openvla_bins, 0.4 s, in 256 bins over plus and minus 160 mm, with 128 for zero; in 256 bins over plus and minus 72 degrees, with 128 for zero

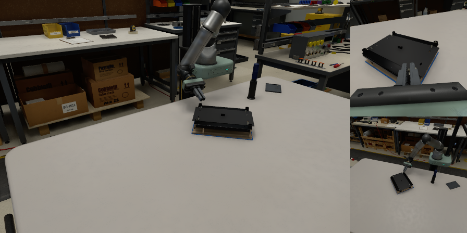R 134 -93 1240, 39 74 -55, -90 19 -39, 6. Base. Camera 576, 1 -89 -46

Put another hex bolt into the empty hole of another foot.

124 137 130 128 128 128 0 128 128 128
